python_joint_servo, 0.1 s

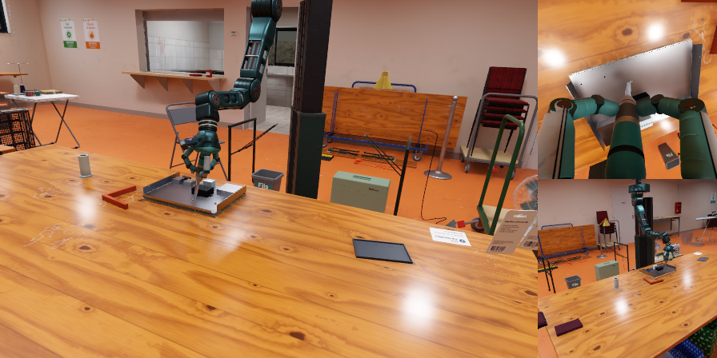R joints -58 19 74 18 -68 126, 323 380 118, 19 -14 -97, 25 -95 19, 24, tips 0 -21 134, 18 11 134, -17 10 133. Torso joints 815. Base. Camera 231 1474 494, -12 -93 -34, -99 11 5
arm.servo_j([-1.010, 0.332, 1.285, 0.309, -1.183, 2.205])
arm.gripper.move(0.024)
arm.move_thumb(0.000, -0.021, 0.134)
arm.move_index(0.018, 0.011, 0.134)
arm.move_middle(-0.017, 0.010, 0.133)
torso.move(0.815)
base.move(0.000, 0.000, 0.000)

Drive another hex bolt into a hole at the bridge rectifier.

arm.servo_j([-1.014, 0.331, 1.280, 0.309, -1.175, 2.205])
arm.gripper.move(0.009)
arm.move_thumb(0.000, -0.009, 0.126)
arm.move_index(0.003, 0.014, 0.128)
arm.move_middle(-0.002, -0.007, 0.117)
